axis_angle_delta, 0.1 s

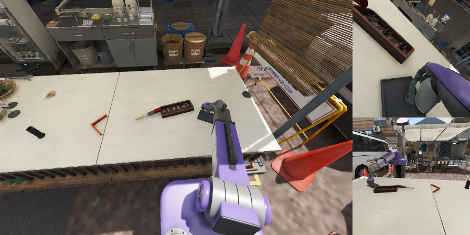R 687 -121 777, 0 1 -100, 95 31 0, 0, tips 18 43 103, 20 54 102, 7 33 74, -8 29 67, -17 31 59. Base. Head -5 54. Camera 29 164 1653, 58 -5 -81, -9 -100 0

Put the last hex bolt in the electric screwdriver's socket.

position: 0.0 1.4 1.6; thumb: 0.0 0.2 -0.1; index: 0.0 -0.2 -0.1; middle: 0.0 0.0 0.0; ring: -0.1 0.0 -0.2; little: 0.0 0.0 0.2
base: 0.0 0.0 0.0
